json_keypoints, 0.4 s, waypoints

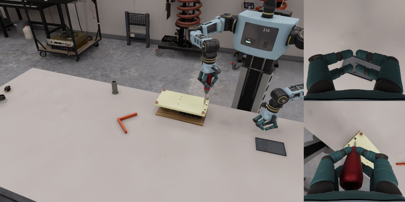R 547 -83 268, -2 6 -100, 90 -43 -4, 7, tips 19 -13 130, 19 10 128, -19 8 128, -19 -11 128. L 441 240 49, 11 -8 -99, -67 73 -14, 4, tips 19 10 109, 19 -10 109, -19 -10 109, -19 10 109. Base. Camera 1558 374 929, -62 -52 -59, -65 76 0
{"right": {"points": [549.2, -90.1, 387.4, 534.7, -77.1, 268.2, 558.8, -88.4, 267.0], "thumb": [19.1, -12.6, 129.7], "index": [18.6, 10.2, 128.5], "middle": [-18.6, 8.3, 127.6], "ring": [-18.6, -10.6, 128.2]}, "left": {"points": [427.3, 249.8, 168.2, 432.9, 248.8, 47.7, 449.0, 231.0, 51.0], "thumb": [18.6, 10.1, 109.0], "index": [18.6, -10.3, 108.9], "middle": [-18.6, -9.9, 109.2], "ring": [-18.6, 10.3, 109.0]}, "base": [0.0, 0.0, 0.000]}

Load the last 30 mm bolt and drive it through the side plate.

{"right": {"points": [549.2, -90.0, 387.7, 537.2, -77.8, 268.6, 555.3, -86.2, 267.5], "thumb": [18.1, -6.4, 127.4], "index": [18.6, -1.8, 122.3], "middle": [-18.6, -3.3, 121.8], "ring": [-18.6, 3.0, 121.5]}, "left": {"points": [436.5, 257.5, 167.1, 443.2, 254.0, 46.8, 466.1, 248.3, 50.6], "thumb": [18.6, 9.5, 108.8], "index": [18.6, -10.4, 108.8], "middle": [-18.6, -10.2, 109.4], "ring": [-18.6, 10.4, 109.4]}, "base": [0.3, -0.3, 0.000]}
